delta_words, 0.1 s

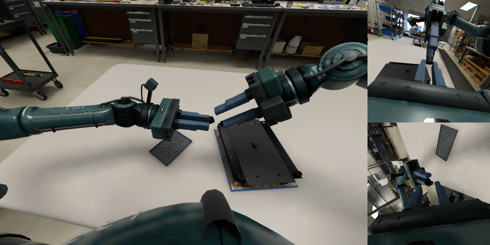R 94 238 258, -80 59 7, 58 80 -12, 34. L 52 266 266, 99 0 -17, -17 -1 -99, 16. Base. Head 10 45. Camera 1254, 0 71 71, 100 0 0

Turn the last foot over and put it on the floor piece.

R left 7 down 3 away 3 L close 8
